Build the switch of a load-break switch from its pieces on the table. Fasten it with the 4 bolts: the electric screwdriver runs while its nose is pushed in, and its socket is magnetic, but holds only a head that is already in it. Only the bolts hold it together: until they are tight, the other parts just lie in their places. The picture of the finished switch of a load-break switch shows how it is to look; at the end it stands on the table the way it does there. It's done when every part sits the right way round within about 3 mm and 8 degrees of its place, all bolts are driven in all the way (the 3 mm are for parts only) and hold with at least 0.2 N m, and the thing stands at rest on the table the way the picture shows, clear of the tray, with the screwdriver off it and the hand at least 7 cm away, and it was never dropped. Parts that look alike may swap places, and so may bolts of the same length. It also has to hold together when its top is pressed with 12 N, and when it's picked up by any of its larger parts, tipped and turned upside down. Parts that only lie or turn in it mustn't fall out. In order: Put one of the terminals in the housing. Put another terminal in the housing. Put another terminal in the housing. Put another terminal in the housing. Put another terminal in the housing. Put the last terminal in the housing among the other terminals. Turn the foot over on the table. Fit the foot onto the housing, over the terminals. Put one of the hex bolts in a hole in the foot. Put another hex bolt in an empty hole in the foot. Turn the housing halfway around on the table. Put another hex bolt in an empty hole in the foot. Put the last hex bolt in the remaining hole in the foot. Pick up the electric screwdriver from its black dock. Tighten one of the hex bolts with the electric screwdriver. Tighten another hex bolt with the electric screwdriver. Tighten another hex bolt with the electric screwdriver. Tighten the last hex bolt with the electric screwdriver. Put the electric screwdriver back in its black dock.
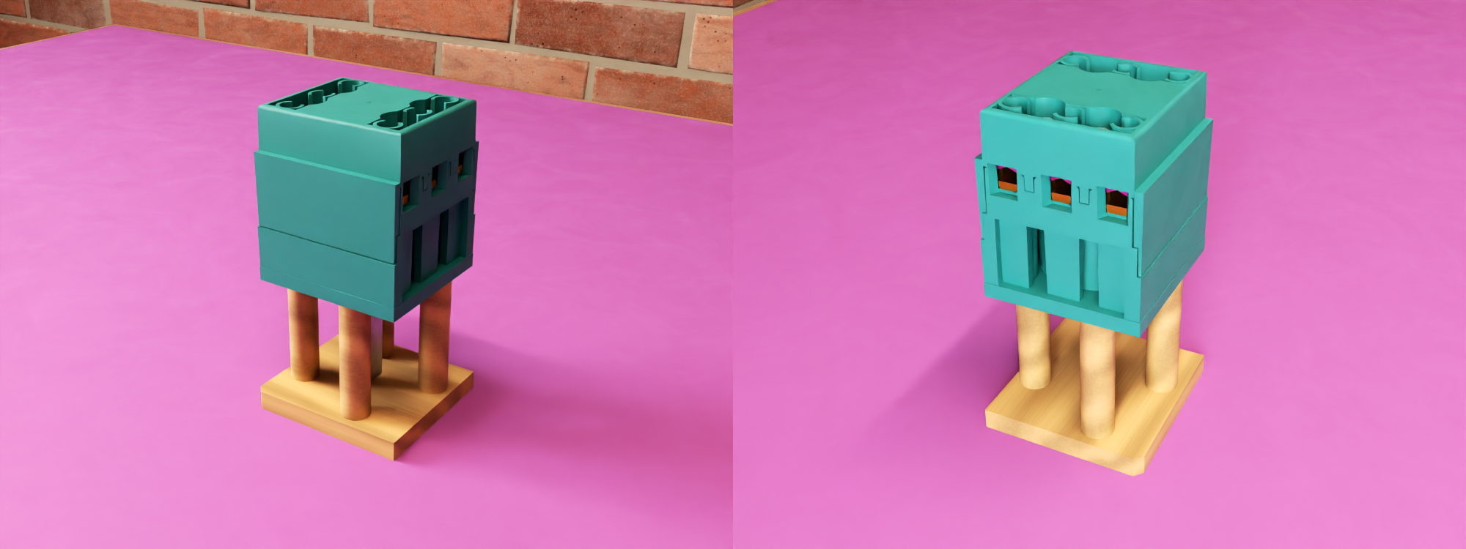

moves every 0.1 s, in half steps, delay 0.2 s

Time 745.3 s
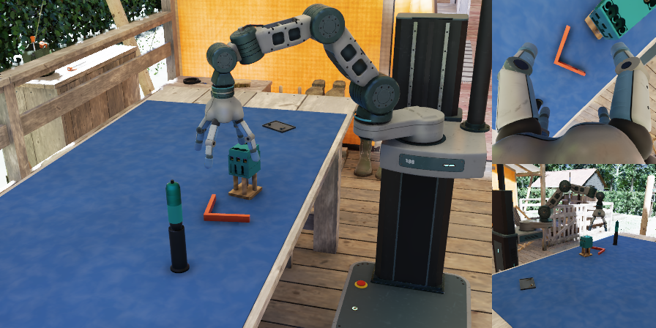C524 R483656632500600501588500453157t500413658i588500658m500588658r411500658e550574652

R535498581t500511500i490500500m500489500r511500500
R534496588t500511500i490500500m500489500r511500500
R532496584498502499500t500512500i489500500m500489500r512500500
R530496573t500510500i489500500m500489500r511500500
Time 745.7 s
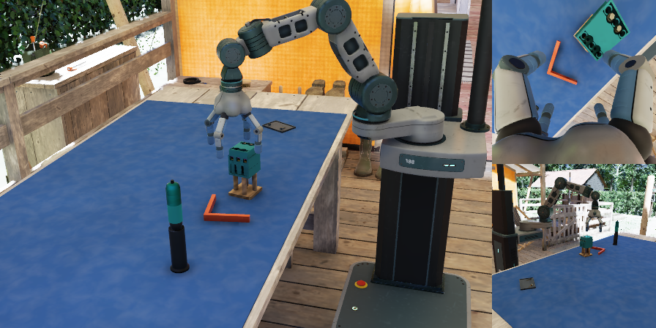C524 R489656646500600501588501452129t500427658i575500658m500575658r425500658e555569659

R525498560t500504500i491500500m500491500r504500500
R517500543t500503500i496500500m500496500r505500500
R511502527r503500500
Rt500510499i488500499m500488499r514500499
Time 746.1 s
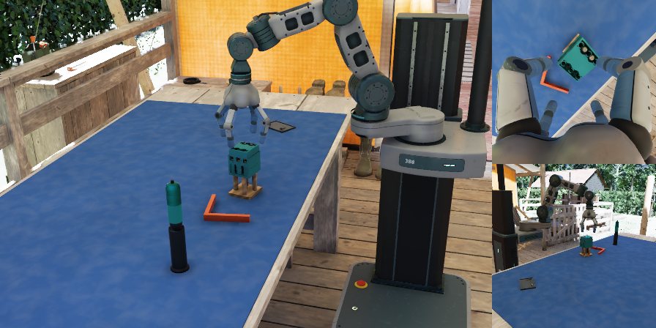C524 R495655661500600500588500452107t500437658i564500658m500563658r435500658e562565667

R501500503t500518498i475500497m500475497r526500497
Rt500498500i500500499m500501500r499500500
R500500500i508500500
Rt500489501m500514501
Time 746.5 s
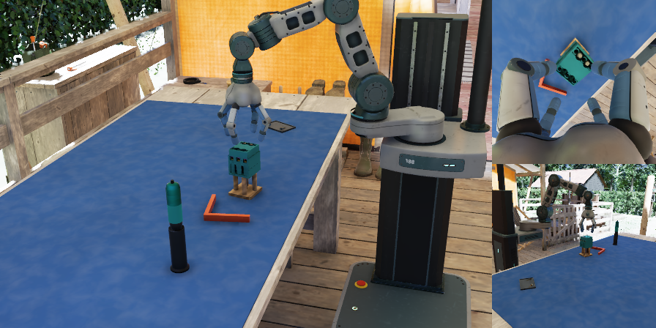C524 R495655663500600500588500452079t500450657i549500657m500548657r452500657e563565668

Rm500506500
hold
hold
hold
hold
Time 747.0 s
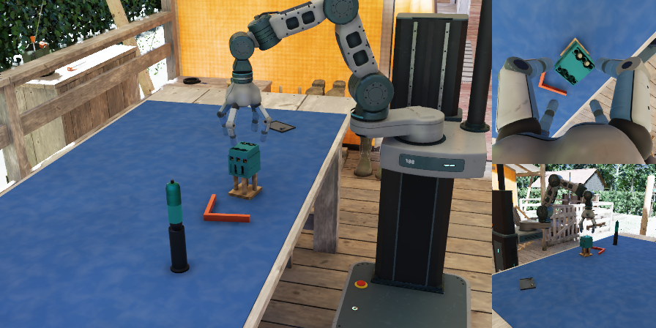C524 R495655663500600500588500452103t500439658i561500657m500561658r439500658e563565668

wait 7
R499502502
R498516511
R495534518
R495550525
R497558527
R500562517
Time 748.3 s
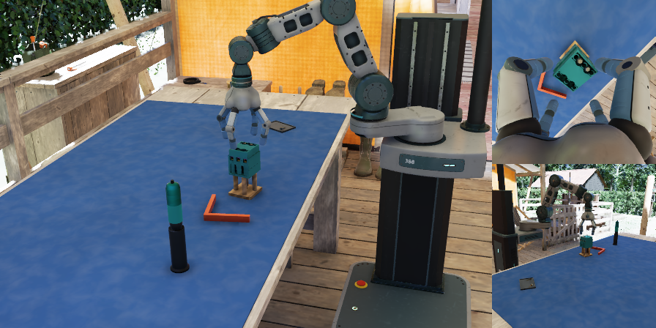C524 R495660665500600500588500452103t500439658i561500657m500561658r439500658e561565669

R502562504
R501562498
R499558497
R498550499
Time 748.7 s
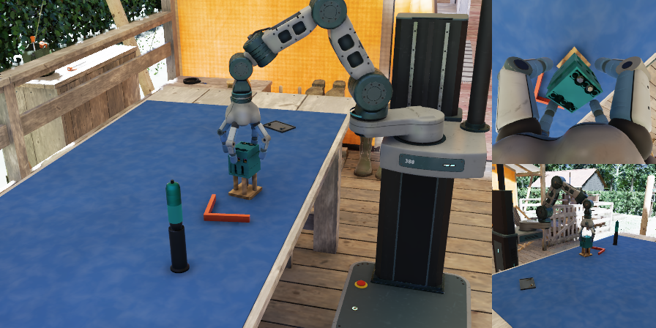C524 R495673668501600500588499452103t500439658i561500657m500561658r439500658e555568671

R500538500
R500522500
hold
hold
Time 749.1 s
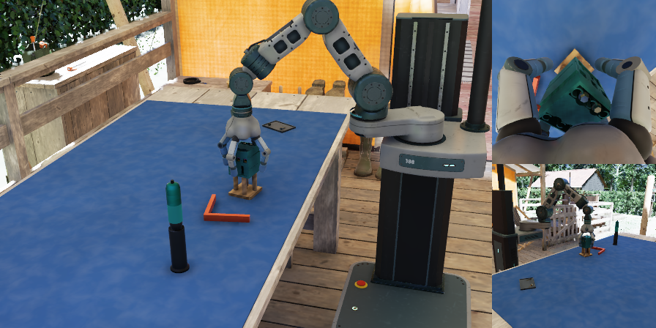C524 R494683668501600500588500452103t500439658i561500657m500561658r439500658e550571670

hold
R500500500500502500500
Rt500509500i490500500m500491500r509500500
Rt500512500i488500500m500488500r512500500
Rt500512500i488500500m500488500r512500500
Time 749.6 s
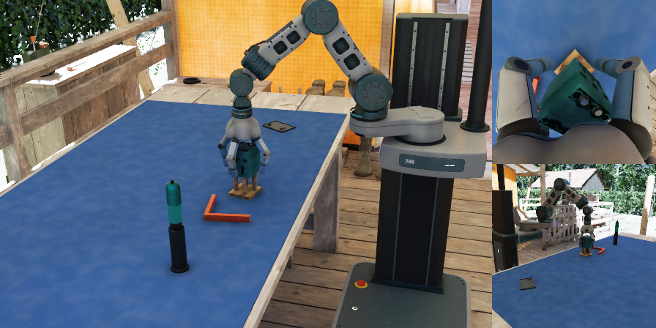C524 R494683668500600500587500451103t500439658i561500657m500561658r439500658e550572670

Rt500512500i488500500m500488500r512500500
Rt500512500i488500500m500488500r512500500
Rt500513500i488500500m500487500r512500500
Rt500513500i488500500m500487500r513500500
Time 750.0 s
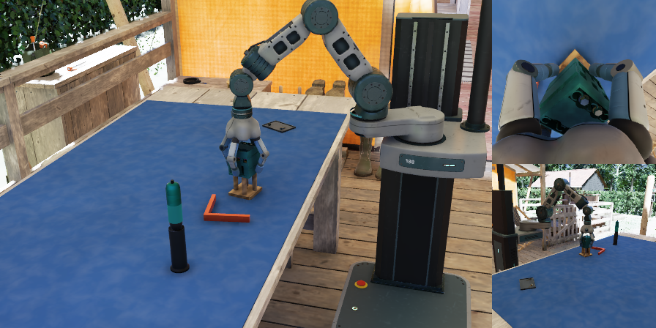C524 R494683668500600500587500451073t500455658i546500657m500547658r453500658e550572670

Rt500503499i497500499m500496499r503500499
Rt500507497i490500497m500488496r510500497
Rt500512495i483500494m500481493r517500494
Rt500514495i480500493m500478492r520500493
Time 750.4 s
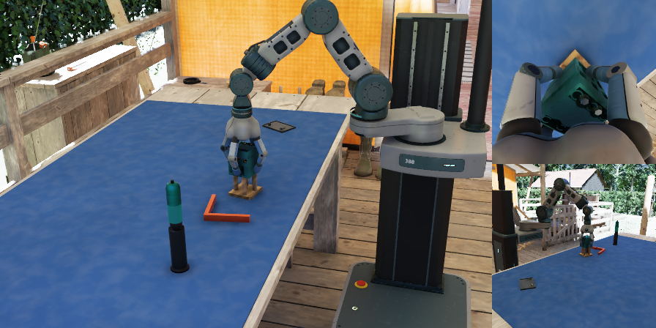C524 R494683668500600500587500451066t500459659i542500658m500544659r459500659e550572670

hold
Rm500479493
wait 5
R500496500
R500488500
R500486500500508500500
R500486500502526501500
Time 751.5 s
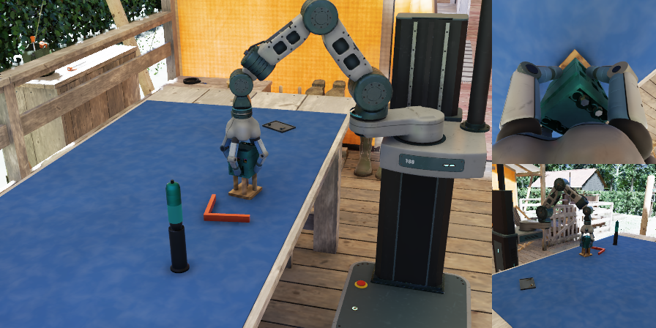C524 R494683668500600500587500451064t500459658i541500657m500543658r460500658e550572670

R500488500502548501500
R500492500500572500500
R502494501500590500500
R502496501500598500500
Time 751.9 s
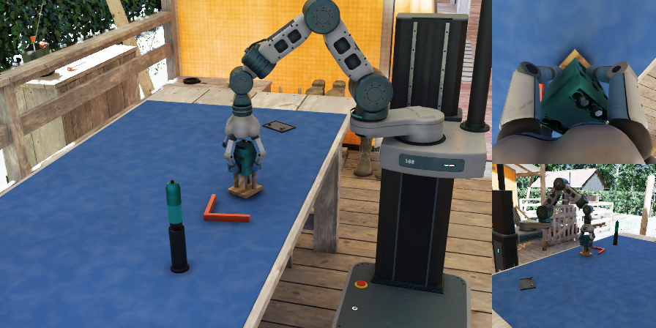C524 R494681668500600501573500431064t500459658i541500657m500543658r460500658e551571669

R503494499500600500500
R503496499500600500500
R503496499500600500500
R503498499500600500500
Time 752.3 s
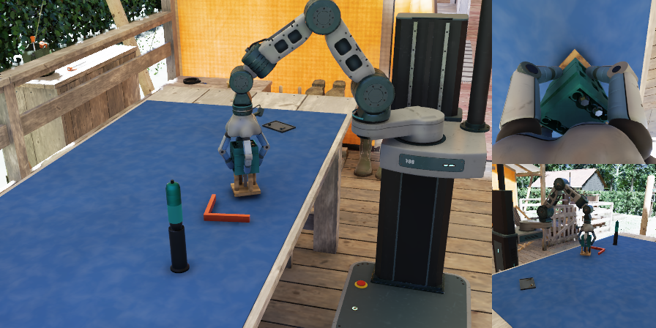C524 R495681668500600500511500401064t500459658i541500657m500543658r460500658e551571667

R502496501500600500500
R502496501500600500500m501479494
R501496498500600500500m501479494
R501496498500600500500m501479494
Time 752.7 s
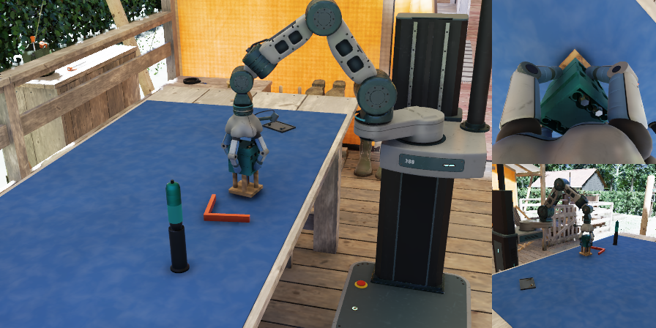C524 R495681668500600500443500418064t500459658i541500657m500543658r460500658e552572665

R500496500500600500500m501479493
R502496501500600500500m501479493
R499496502500598500500m501479493
R499496502500592500500m501479493
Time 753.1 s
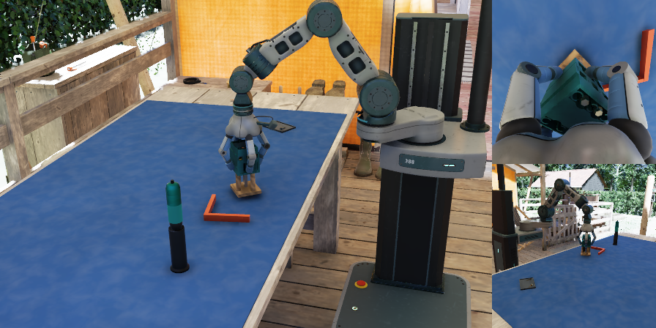C524 R495681668500600500403500477064t500459658i541500657m500543658r460500658e552572663

R500498500500582500500m501479493
R500498500499568502500m501479493
R500498500499548502500m501479493
R500500500500524500500m501479493
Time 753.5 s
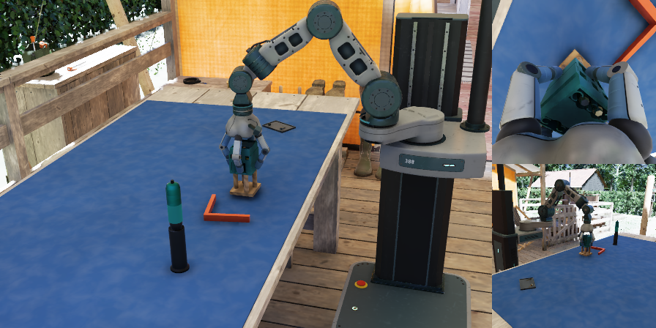C524 R495681668500600500408500539064t500459658i541500658m500543658r460500658e553573662

R500504500500508500500m501479493
R498504499500502500500m501479493
R500502500m501479493
R500502500m501479493
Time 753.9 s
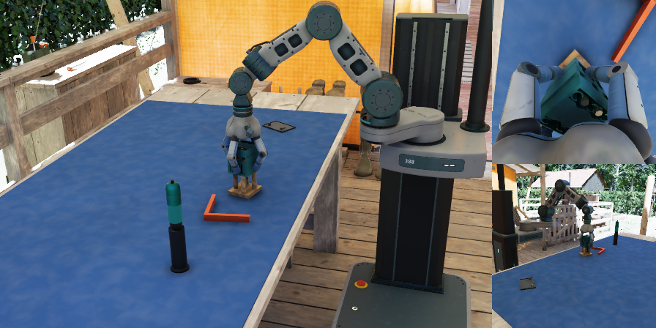C524 R494682668500600500416500554064t500459658i541500657m500543658r460500658e552574661

R502502501m501479493
Rm501479493
Rm501479493
Rm501479493
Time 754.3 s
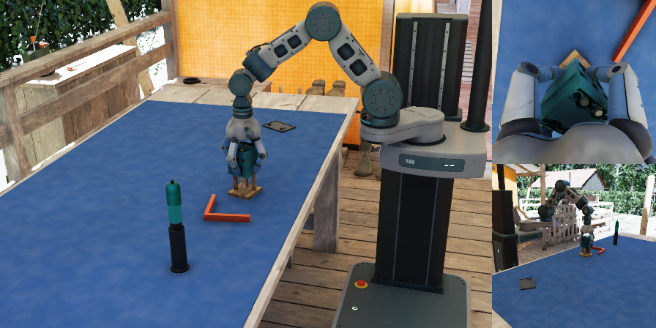C524 R494683668500600500416500554064t500459658i541500657m500543658r460500658e552574662

Rm501479493
Rt500512497m501480494r518501494
R500502500t500506499i491500498m501490498r509500498
Rt500499500i501500500m500501500r499500500
Rt500498500i502500500m500503500r498500500
Rt500496500i504500500m500504500r496500500
Rt500489500i511500500m500511500r488500500
Rt500480499i520500499m500517499r480500499
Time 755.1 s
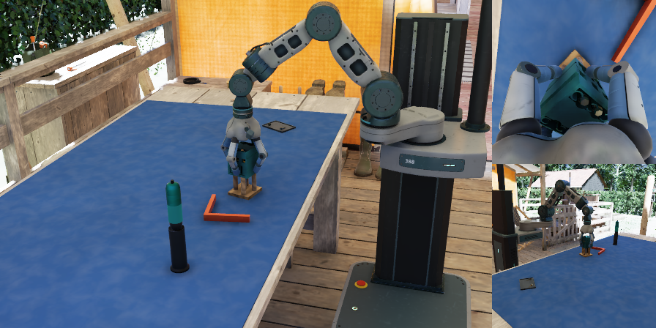C524 R494683668500600500416500554068t500457658i543500658m500545658r458500658e552574662

Rt500484500i516500500m500514500r483500500
Rt500491500i509500500r490500500
Rt500498500m500503500
hold
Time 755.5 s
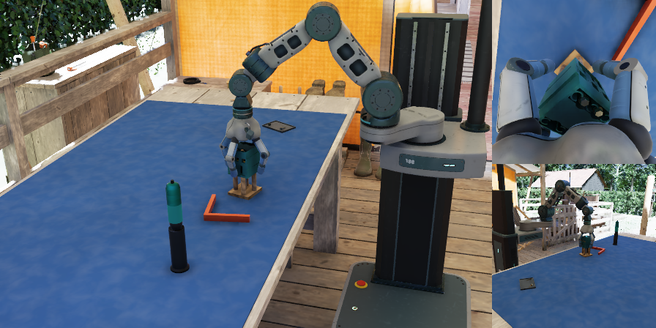C524 R494683668500600500416500554099t500440657i559500657m500559658r442500658e552575662

hold
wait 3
R502486501
R502468501
R500448500
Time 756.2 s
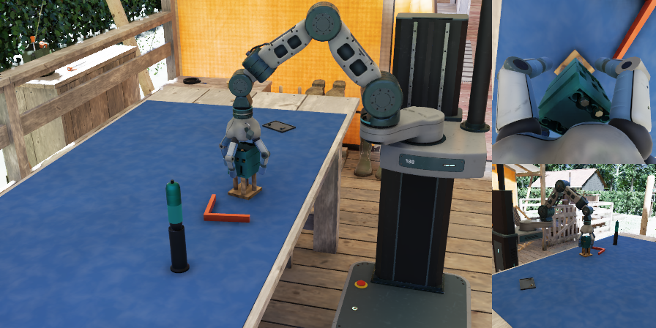C524 R494683668500600500416500554104t500438658i561500658m500562658r439500658e552575662

R498436499
R498430499
R500430500
R500434507
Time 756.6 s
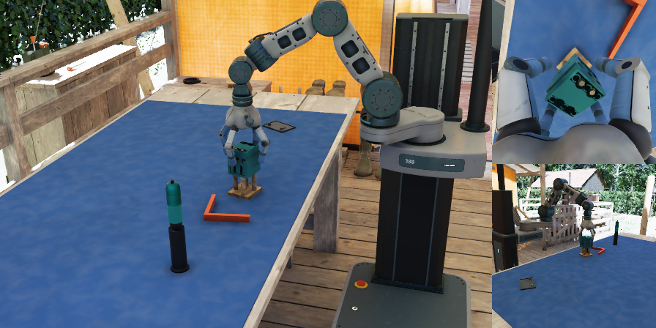C524 R494672668500600500416500554104t500438658i561500658m500562658r439500658e556571661

R497440519
R495450525
R493460524
R496474517
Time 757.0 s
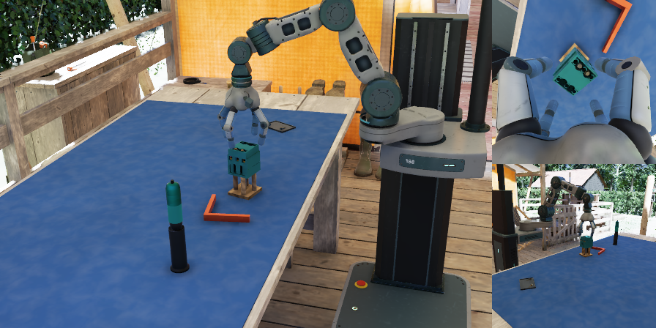C524 R494659671500600500416500554104t500438658i561500658m500562658r439500658e561568661

hold
R499498502
hold
hold
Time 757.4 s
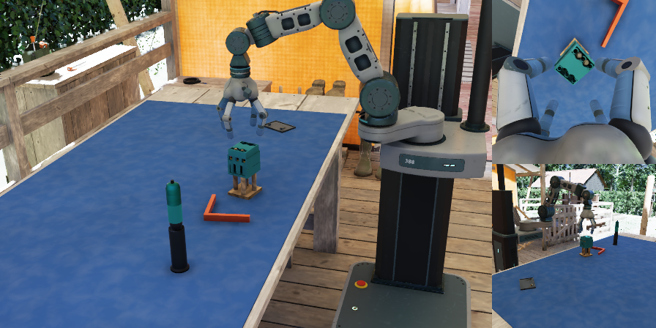C524 R493654674500600500416500554104t500438658i561500658m500562658r439500658e561567663

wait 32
Rt500498501i506500500m500503501r494500500
Rt500489502i523500500m500512502r479500500
Rt500478502i539500495m500523502r457500493
Rt500477500i550500485m500526499r446500482
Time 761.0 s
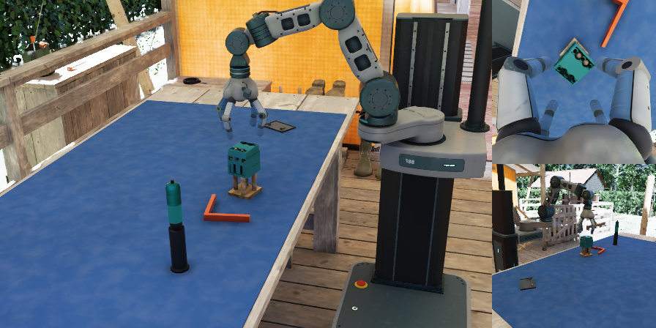C524 R493654674500600500416500554107t500437658i564500658m500563658r436500658e561567663

Rt500481498i543500481m500521498r463500485
Rt500489498i527500484r479500487
Rr489500491
hold
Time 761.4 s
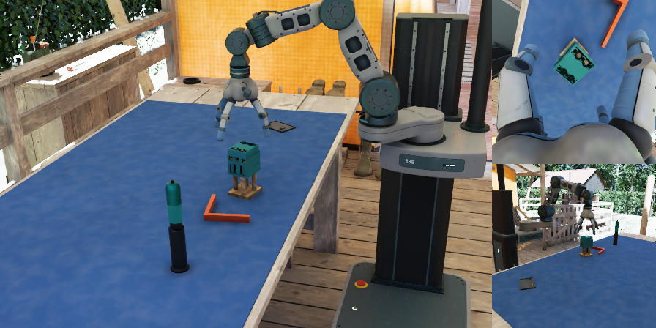C524 R493654674500600500416500554160t500410658i616500644m500591658r384500645e561567663

Ri502500498
B498500500
B491500501
B478500501
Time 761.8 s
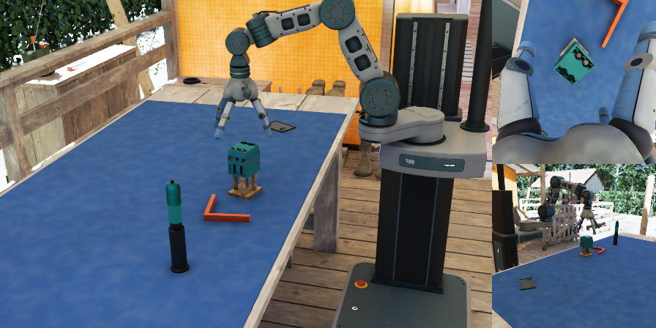C524 R493654674500600500416500554160t500406658i624500639m500594658r376500638e561567663

R502498501 B465500502
B454500502
R501500498 B446500503
R502500497 B440500504
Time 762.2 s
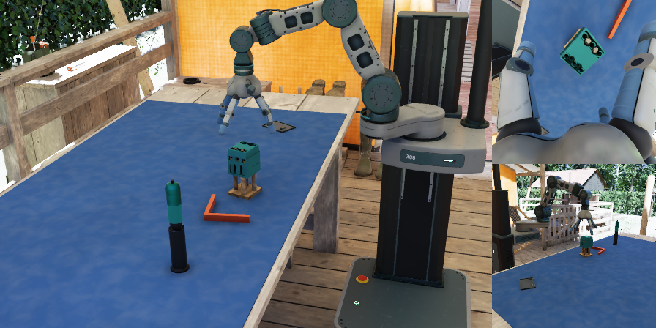C524 R497654683500600500416500554160t500406658i624500638m500594658r376500638e564567671

B438500504
R501498498 B440500504
B445500504
B453500504
